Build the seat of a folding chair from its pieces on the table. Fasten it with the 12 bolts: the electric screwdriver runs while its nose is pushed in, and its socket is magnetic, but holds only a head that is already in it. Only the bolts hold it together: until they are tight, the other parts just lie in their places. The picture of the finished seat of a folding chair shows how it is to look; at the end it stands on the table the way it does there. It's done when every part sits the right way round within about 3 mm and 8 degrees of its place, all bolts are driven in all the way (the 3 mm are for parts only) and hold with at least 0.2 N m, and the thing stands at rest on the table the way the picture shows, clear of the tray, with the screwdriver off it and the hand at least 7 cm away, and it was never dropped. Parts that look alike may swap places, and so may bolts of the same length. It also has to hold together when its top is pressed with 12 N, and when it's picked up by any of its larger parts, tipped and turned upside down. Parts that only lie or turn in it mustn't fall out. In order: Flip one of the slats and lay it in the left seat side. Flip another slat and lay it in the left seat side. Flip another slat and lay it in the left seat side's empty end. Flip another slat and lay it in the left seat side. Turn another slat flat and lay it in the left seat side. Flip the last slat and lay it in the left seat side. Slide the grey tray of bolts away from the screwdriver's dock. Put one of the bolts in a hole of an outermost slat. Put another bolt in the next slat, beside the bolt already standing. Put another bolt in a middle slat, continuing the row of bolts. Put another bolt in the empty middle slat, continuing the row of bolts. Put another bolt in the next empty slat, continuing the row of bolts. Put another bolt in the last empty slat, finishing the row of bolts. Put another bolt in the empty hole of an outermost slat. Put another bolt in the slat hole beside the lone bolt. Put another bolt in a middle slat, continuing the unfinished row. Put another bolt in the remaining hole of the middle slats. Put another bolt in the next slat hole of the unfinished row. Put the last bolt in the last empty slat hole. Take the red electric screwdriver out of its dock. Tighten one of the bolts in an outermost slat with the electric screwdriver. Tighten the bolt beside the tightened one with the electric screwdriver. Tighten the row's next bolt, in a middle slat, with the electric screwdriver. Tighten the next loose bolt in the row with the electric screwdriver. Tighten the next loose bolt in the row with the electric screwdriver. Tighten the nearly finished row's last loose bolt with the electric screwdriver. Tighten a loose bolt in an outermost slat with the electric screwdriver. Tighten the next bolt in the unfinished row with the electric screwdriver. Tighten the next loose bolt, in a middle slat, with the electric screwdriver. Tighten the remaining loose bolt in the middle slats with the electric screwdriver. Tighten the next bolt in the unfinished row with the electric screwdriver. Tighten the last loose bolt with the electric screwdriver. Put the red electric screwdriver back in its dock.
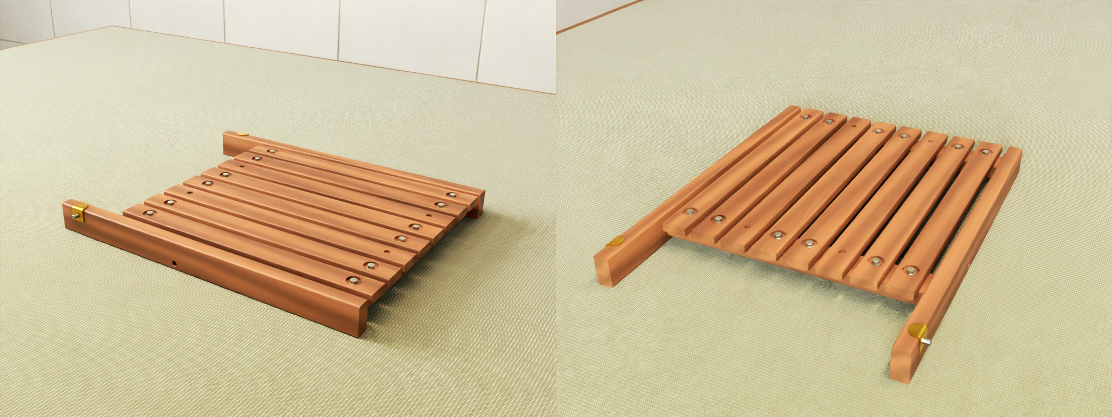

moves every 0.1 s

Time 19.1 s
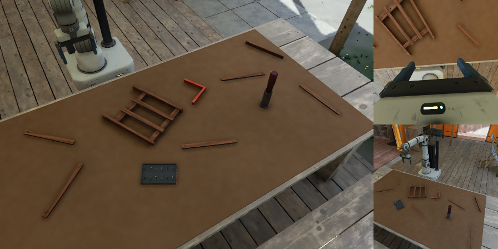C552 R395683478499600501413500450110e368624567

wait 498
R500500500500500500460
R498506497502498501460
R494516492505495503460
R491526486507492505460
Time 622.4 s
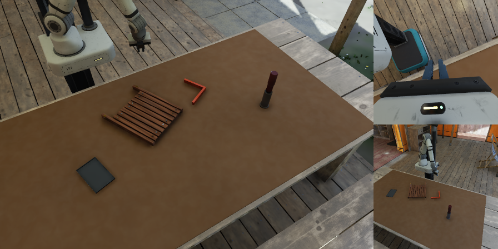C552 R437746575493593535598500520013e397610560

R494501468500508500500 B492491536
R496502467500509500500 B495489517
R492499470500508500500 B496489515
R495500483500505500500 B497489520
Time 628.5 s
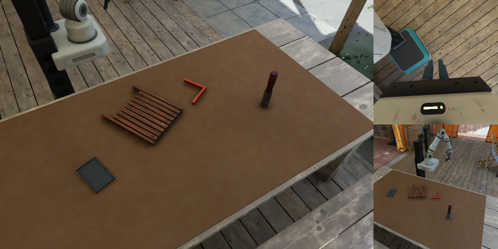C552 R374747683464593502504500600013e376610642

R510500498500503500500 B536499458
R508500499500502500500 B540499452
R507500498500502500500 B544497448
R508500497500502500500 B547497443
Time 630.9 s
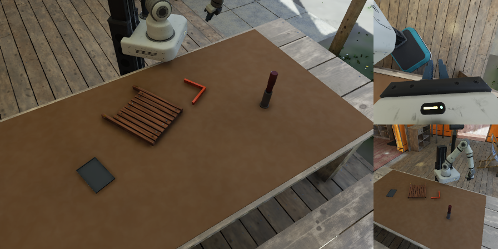C552 R534747651474593525569500572013e510609619

R493499508500497499500
R496499505
R498500503500499500500
hold
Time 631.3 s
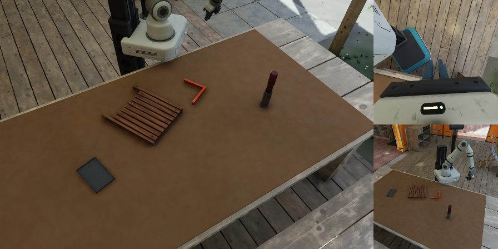C552 R532747653474593525567500574013e510609620

hold
hold
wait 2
R501500499
hold
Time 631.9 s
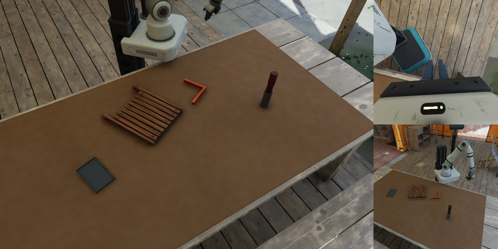C552 R532747653473593525567500574013e510609620

R499500500 B500500500
R499500501
hold
hold
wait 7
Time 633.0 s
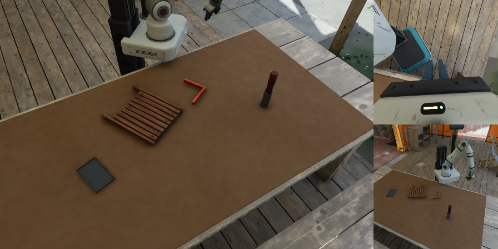C552 R532747653473593525567500574013e510609620

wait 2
R501498498500501500540
R504494491500505500540
R508488482499510499540
R513482474498514499540
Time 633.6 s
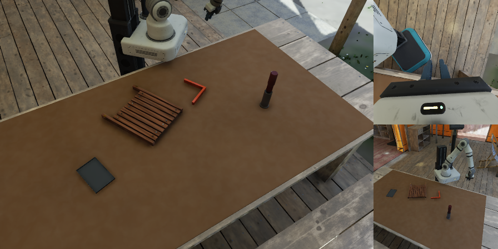C552 R534744649476593526572500569023e508607617

R515478470498517498533
R516476467498519499500
R515476466498519499500
R515477467497519499500
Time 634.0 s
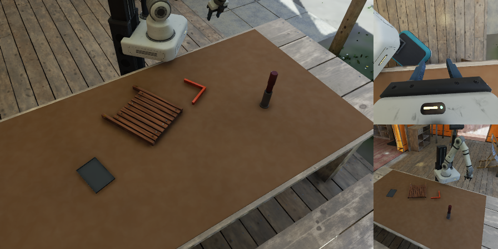C552 R541735636485595529588499548056e499602606

R515479467497519499500
R515480467497519499500
R516481467498518499500
R516482467498518500500
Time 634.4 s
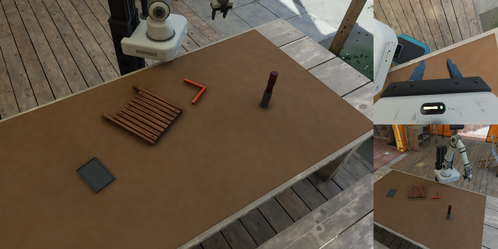C552 R547726622494596529598499522056e490599600

R515484466497519500500
R516486466497519500500
R516487467497519500500
R516490466497518500500
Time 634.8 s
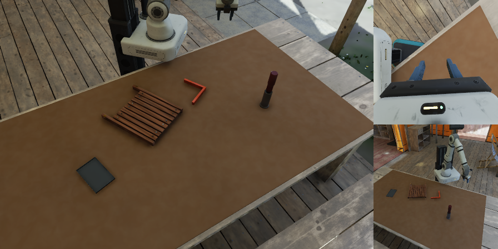C552 R554720607502597526600500494056e486598597

R516492465497518500500
R516493464497519501500
R516493465497519501500
R515495465497519501500
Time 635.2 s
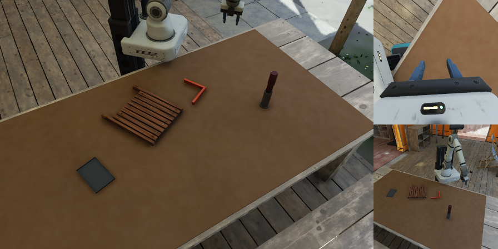C552 R561716592507598521594500467056e487598594

R515497465498519501500
R515499465498519501500
R514499465497518501500
R514499465497518501500
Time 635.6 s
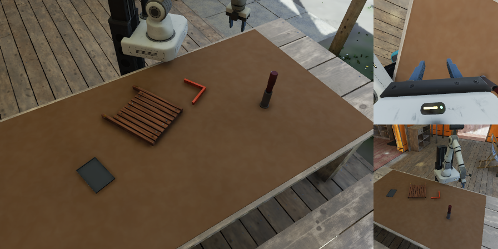C552 R567715577511598515582500442056e491599590

R514499464498519501500
R514499464498519502500
R513498465498519502500
R514498466498519502500
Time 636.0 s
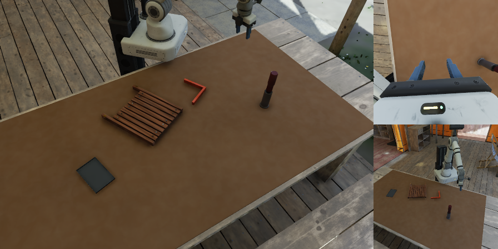C552 R572715564511599510565500424056e497602585

R514498466498519502500
R515499466499518502500
R515498465499518502500
R514496465498519502500
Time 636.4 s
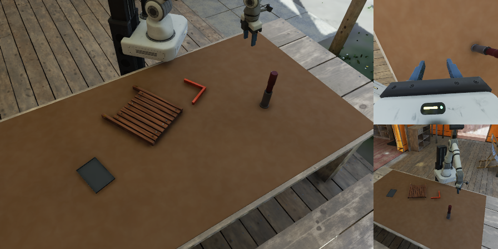C552 R579714548510599505539501408056e503605579

R513495465498519502500
R513495466499519502500
R514495465500519502500
R514494465500519502500
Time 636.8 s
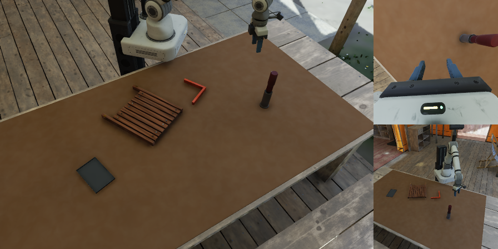C552 R584712535508600501515500401056e509609573

R514493465499518502500
R514493466499518502500
R513493466500519502500
R513492466501519502500
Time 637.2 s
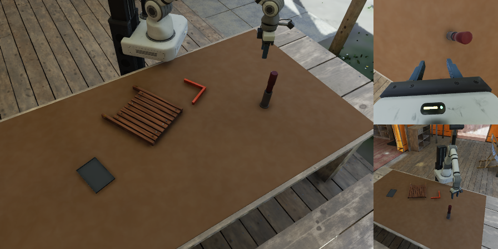C552 R591709518505600499484500401056e515616565

R513491466500519502500
R513492466500519502500
R513493467501518502500
R512498470501516502500
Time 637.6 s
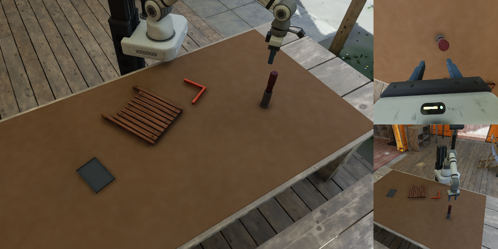C552 R596705504501600500457500410056e522625557

R511505475500514502500
R507512485500509501500
R502515493500504500500
R500511498
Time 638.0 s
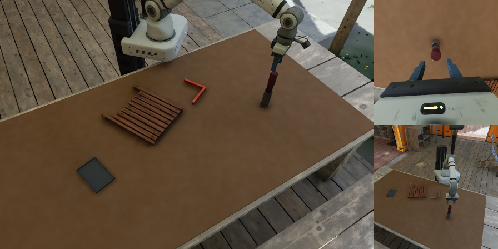C552 R600710496499600500445500416056e527633551

hold
hold
hold
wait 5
R500501500500500500494
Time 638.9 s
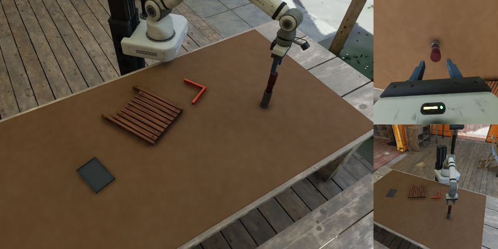C552 R600711496499600500445500416056e527633551

R500509499
R501517499
R501523499
R502524500
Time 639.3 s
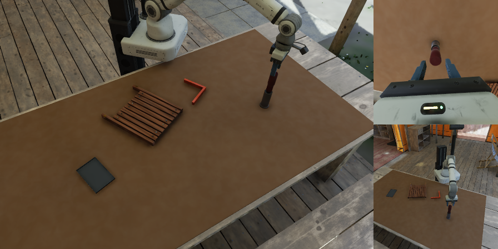C552 R600717496499600500445500416050e528635550

R501527500
R500530499
R500528498
R500524499
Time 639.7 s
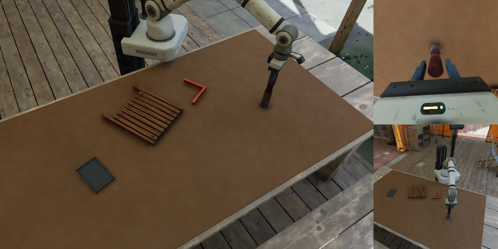C552 R600729496499600500445500416050e530639548

R500519500
R499513501
R499506501
hold
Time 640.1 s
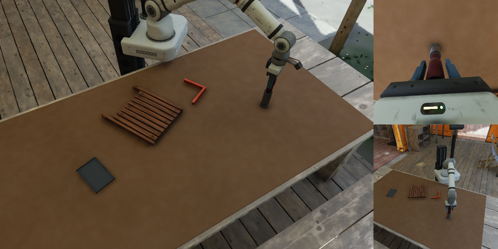C552 R600735496499600500445500416050e532641547

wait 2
R500500500500500500460
R500500500500500500460
R500500500500500500460
R500499500500500500460
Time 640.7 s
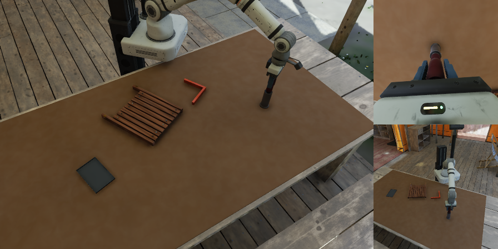C552 R600735496499600500445500416036e532641547

R499499500500500500464
hold
hold
hold
hold
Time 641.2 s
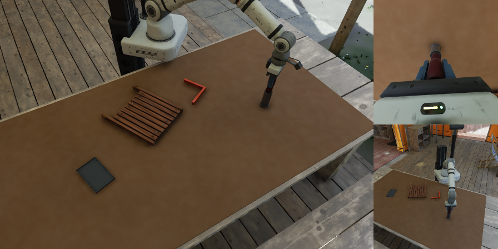C552 R600735496500600500445500416034e531641547

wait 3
R499498500
R500489500
R500478499
R499466500
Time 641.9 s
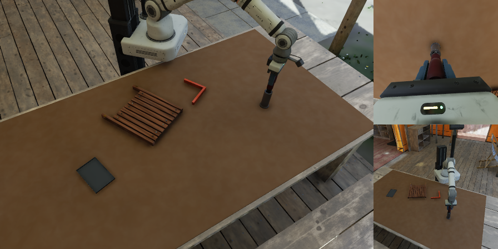C552 R600731496499600500445500416034e531640548

R498462500
R498461500
R499462499
R498462499
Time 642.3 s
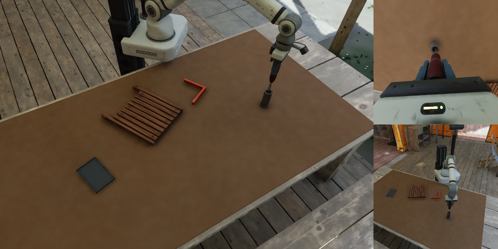C552 R600713495499600500445500416034e528635550

R495464499
R480473498
R464485495
R452493493
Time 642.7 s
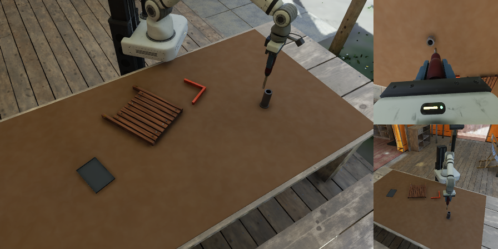C552 R589704494499600500445500416034e521627552

R448496493
R448498493
R449499493
R450500493
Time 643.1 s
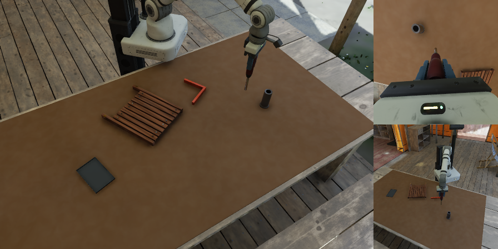C552 R568704491500600500445500416034e508617554

R451500493
R451499494
R450499494
R450499494
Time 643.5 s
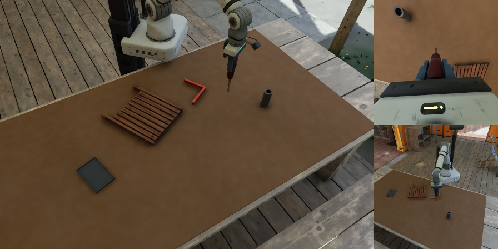C552 R547705488500600500445500416034e497610556

R450499493
R450501492
R450503492
R450506493
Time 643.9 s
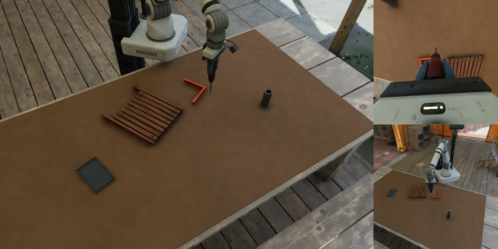C552 R525706485500600500445500416034e487606558

R451509493
R452511493
R452513493
R452514493
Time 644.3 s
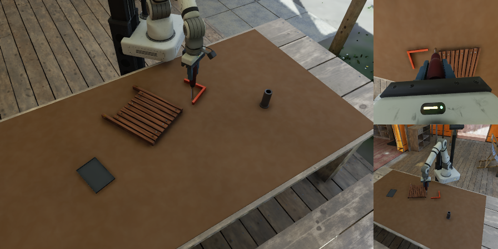C552 R505711482500600500445500416034e479605557

R453516494
R462519496
R473521497
R486521499
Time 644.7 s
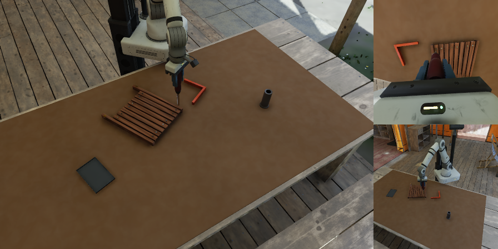C552 R490720480500600500445500416034e474606554

R494519500
R499511501
R500503500
hold
hold
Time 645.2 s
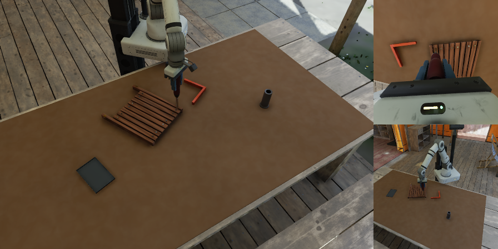C552 R490724480499600500445500416034e474608551

R500499500
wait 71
R499499501
R496502503
R494505505
R496506504
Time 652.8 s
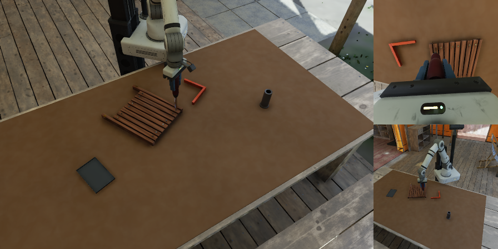C552 R488726481499600500445500416034e474608551

R499506501
R500505500
R500504500
R500503500
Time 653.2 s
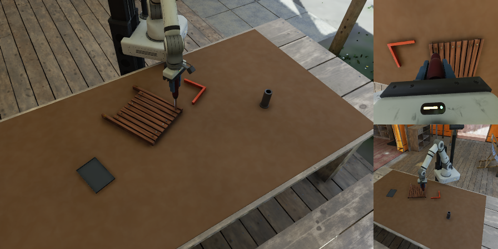C552 R488728481499600500445500416034e474608550

R500503500
R500503500
R500503501
R500504500
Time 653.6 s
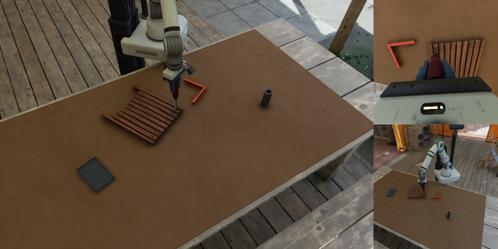C552 R488729481500600500445500416034e474609549

R500505500
R500505500
R500505500
hold
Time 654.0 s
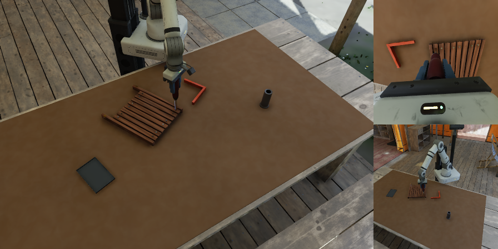C552 R488730481499600500445500416034e474609548

hold
hold
hold
hold
